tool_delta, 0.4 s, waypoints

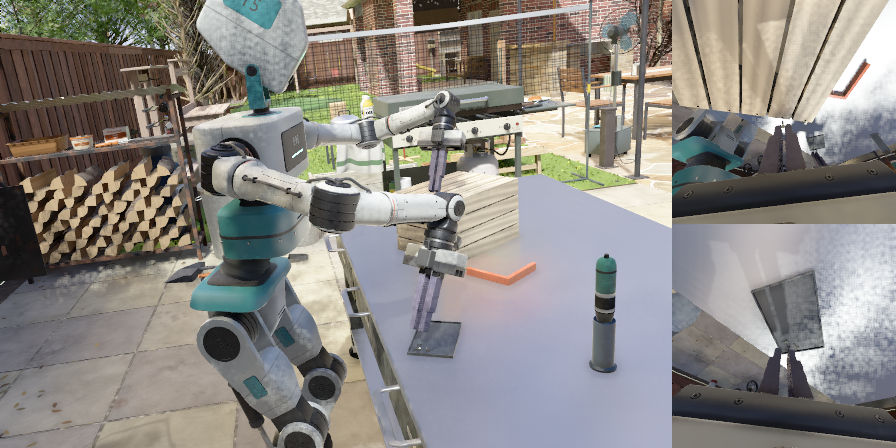R 117 569 1079, -33 88 -33, 71 0 -70, 12. L 240 396 1562, -26 85 -45, 87 1 -49, 6. Base. Camera 1380, -3 29 96, 99 11 0

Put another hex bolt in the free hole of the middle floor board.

R504500509499500500500 L500500500500500500494 B500500500
